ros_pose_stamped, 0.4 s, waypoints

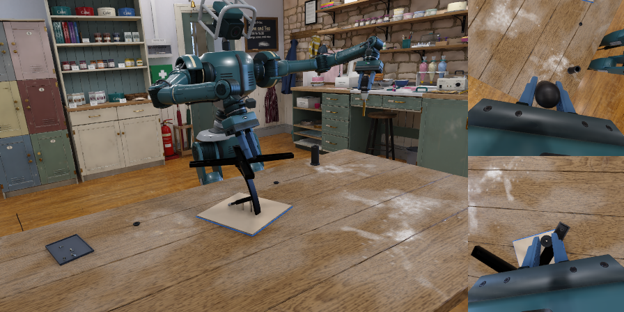R 647 -277 252, 39 12 -91, 30 -95 0, 23. L 428 490 375, 13 -42 -90, -96 -29 0, 34. Base. Camera 1445 -784 515, -84 47 -27, 50 86 -6
right_pose: {position: {x: 0.6466, y: -0.2768, z: 0.2521}, orientation: {x: -0.967, y: -0.147, z: -0.205, w: 0.033}}
right_gripper: {position: 0.0229}
left_pose: {position: {x: 0.4278, y: 0.4904, z: 0.3745}, orientation: {x: 0.782, y: -0.581, z: 0.180, w: 0.135}}
left_gripper: {position: 0.0343}
base: {forward: 0.0000, left: 0.0000, turn_left: 0.000}

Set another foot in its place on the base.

right_pose: {position: {x: 0.6745, y: -0.3098, z: 0.2350}, orientation: {x: -0.972, y: -0.111, z: -0.205, w: 0.021}}
right_gripper: {position: 0.0099}
left_pose: {position: {x: 0.4278, y: 0.4905, z: 0.3755}, orientation: {x: 0.780, y: -0.585, z: 0.177, w: 0.134}}
left_gripper: {position: 0.0000}
base: {forward: 0.0000, left: 0.0005, turn_left: 0.000}
